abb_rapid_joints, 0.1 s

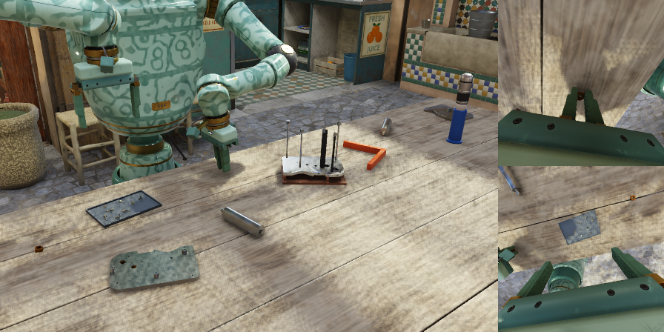R joints 120 55 -113 124 -112 94 -143, 409 -239 221, 0 0 -100, 0 -100 0, 110. L joints 68 16 -88 96 97 -116 29, 413 50 29, 0 13 -99, -100 0 0, 14. Torso joints 303. Base. Camera 1382 -554 553, -74 53 -42, 58 82 0
T_ROB_R: MoveAbsJ [119.6,55.5,-113.3,123.6,-111.6,94.3,-143.3], vmax, fine, tool0;
T_ROB_R: g_MoveTo 110.0;
T_ROB_L: MoveAbsJ [67.9,16.3,-87.7,96.1,97.2,-115.7,28.9], vmax, fine, tool0;
T_ROB_L: g_MoveTo 14.2;
Set_torso [302.7];
Set_base [0.0,0.0,0.0];

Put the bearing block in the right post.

T_ROB_L: MoveAbsJ [72.3,18.0,-87.6,99.1,102.6,-117.5,37.7], vmax, fine, tool0;
T_ROB_L: g_MoveTo 0.1;
Set_base [-0.1,-0.1,0.0];
